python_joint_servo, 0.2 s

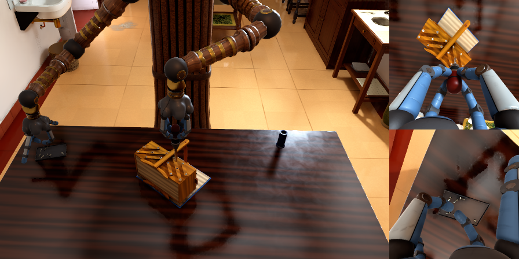R joints 92 47 -85 83 42 -88 -88, 508 -702 812, -1 -8 -100, 22 97 -8, 10, tips 0 -15 163, 144 0 159, 0 15 163, -146 0 158. L joints 18 94 -100 80 96 -79 18, 757 -7 1119, 0 -3 -100, -73 68 -3, 28, tips 0 23 178, 22 0 177, 0 -24 178, -24 0 178. Torso joints 464. Base. Camera 1720 48 1982, -75 2 -66, 1 100 2
right.servo_j([1.610, 0.813, -1.483, 1.443, 0.727, -1.540, -1.542])
right.gripper.move(0.010)
right.move_thumb(0.000, -0.015, 0.163)
right.move_index(0.144, 0.000, 0.159)
right.move_middle(0.000, 0.015, 0.163)
right.move_ring(-0.146, 0.000, 0.158)
left.servo_j([0.320, 1.645, -1.750, 1.400, 1.684, -1.373, 0.318])
left.gripper.move(0.028)
left.move_thumb(0.000, 0.023, 0.178)
left.move_index(0.022, 0.000, 0.177)
left.move_middle(0.000, -0.024, 0.178)
left.move_ring(-0.024, 0.000, 0.178)
torso.move(0.464)
base.move(0.000, 0.000, 0.000)

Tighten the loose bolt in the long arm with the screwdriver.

right.servo_j([1.611, 0.820, -1.492, 1.444, 0.736, -1.536, -1.536])
right.move_index(0.146, 0.000, 0.158)
left.servo_j([0.284, 1.631, -1.738, 1.257, 1.695, -1.400, 0.151])
left.gripper.move(0.013)
left.move_thumb(0.002, -0.005, 0.159)
left.move_index(-0.017, 0.002, 0.149)
left.move_middle(0.000, 0.017, 0.149)
left.move_ring(0.013, -0.001, 0.153)
